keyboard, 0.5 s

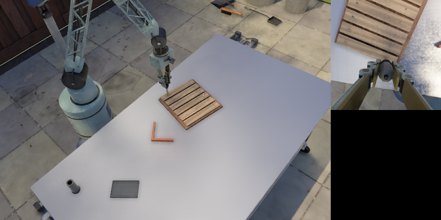R -129 1257 1230, 1 100 -1, -66 0 -75, 31. Base. Camera 1404, -8 78 62, 99 10 0

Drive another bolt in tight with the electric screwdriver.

> d2 r17 w1 x16
